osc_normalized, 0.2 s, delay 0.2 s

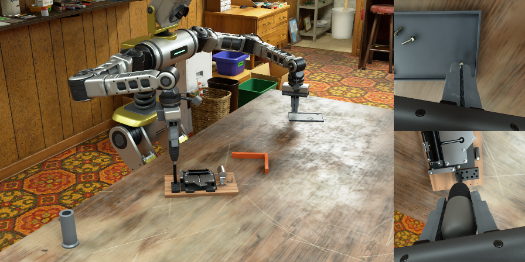R 371 -422 176, 3 4 -100, 66 -75 -1, 32. L 444 402 26, 0 3 -100, -98 -20 0, 2. Base. Camera 1278 -1694 853, -50 78 -38, 84 53 -2

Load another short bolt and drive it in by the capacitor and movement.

[0.000, 0.001, 0.016, 0.000, 0.000, 0.000, 1.00, 0.000, 0.000, 0.000, 0.000, 0.000, 0.000, 1.00, 0.000, 0.000, 0.000]
